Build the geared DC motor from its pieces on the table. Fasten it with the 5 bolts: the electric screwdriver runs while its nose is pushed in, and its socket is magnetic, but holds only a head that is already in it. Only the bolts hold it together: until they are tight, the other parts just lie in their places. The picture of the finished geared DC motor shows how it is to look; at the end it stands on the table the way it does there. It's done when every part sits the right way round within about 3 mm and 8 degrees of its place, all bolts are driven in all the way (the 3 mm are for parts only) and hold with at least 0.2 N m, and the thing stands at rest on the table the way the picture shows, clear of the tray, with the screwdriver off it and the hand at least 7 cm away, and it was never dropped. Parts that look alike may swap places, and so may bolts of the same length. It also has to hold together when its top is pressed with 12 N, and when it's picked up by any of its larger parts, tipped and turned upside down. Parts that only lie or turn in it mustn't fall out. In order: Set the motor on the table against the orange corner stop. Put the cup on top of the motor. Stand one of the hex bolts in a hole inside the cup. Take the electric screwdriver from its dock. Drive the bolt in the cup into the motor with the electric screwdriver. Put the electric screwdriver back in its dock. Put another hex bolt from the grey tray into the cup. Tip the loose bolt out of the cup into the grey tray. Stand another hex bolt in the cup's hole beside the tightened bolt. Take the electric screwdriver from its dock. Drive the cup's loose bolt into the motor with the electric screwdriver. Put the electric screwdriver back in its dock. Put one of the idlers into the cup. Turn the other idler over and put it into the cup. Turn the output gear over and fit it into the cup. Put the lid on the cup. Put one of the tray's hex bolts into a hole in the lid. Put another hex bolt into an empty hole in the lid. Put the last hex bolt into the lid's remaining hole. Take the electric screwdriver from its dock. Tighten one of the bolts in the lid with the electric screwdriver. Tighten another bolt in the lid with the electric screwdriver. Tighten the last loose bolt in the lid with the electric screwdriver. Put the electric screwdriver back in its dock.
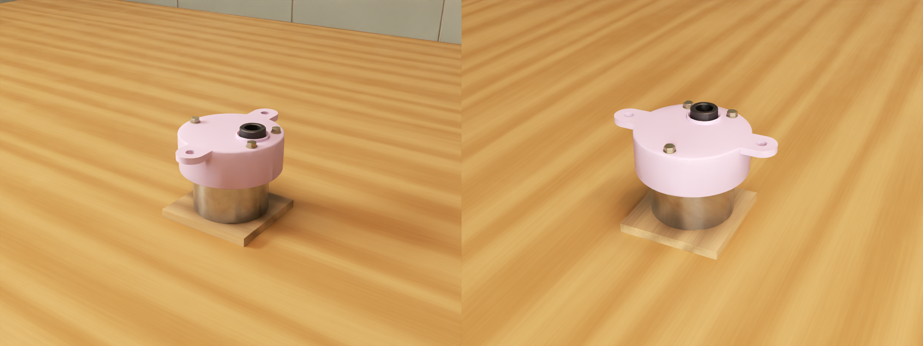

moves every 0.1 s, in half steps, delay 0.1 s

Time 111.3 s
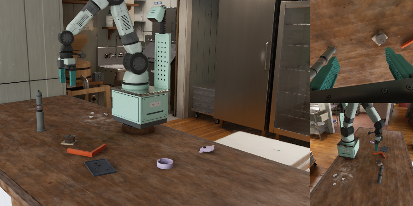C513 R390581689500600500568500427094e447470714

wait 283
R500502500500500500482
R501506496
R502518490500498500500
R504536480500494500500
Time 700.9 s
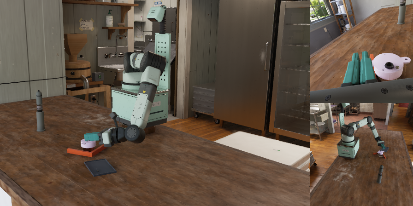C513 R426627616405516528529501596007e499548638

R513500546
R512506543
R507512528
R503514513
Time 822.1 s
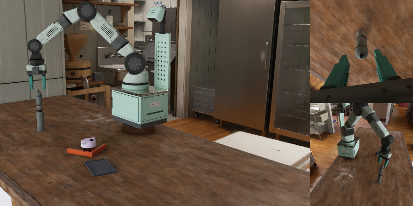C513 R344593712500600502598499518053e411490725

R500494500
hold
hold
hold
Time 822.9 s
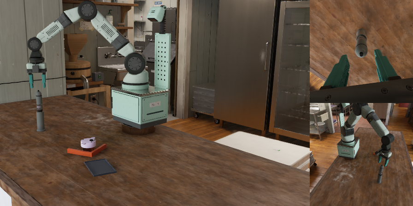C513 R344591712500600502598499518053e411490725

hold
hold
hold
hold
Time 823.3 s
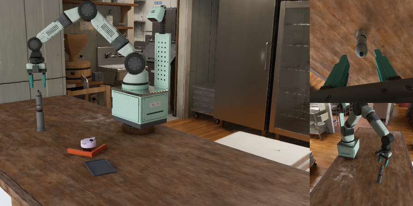C513 R344591712500600502598499518053e411490725

done
